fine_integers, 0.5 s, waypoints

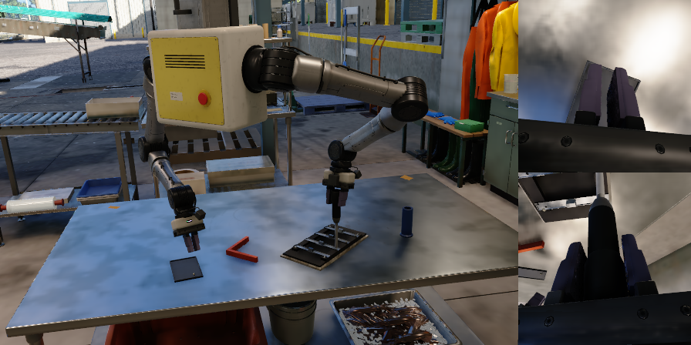R 316 -249 206, -26 0 -97, 0 -100 0, 34. L -60 71 109, -20 -42 -88, -91 41 1, 10. Base. Camera -1052 -995 819, 75 59 -31, 60 -80 -5
31615,-24870,20635,-31146,-5,4096,3447,-5990,7080,10913,14674,-22758,3531,1044,0,0,0

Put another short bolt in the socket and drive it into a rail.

31656,-24793,20132,-31146,3,4107,37,-5964,7093,10918,14673,-22761,3532,1044,6,-7,0
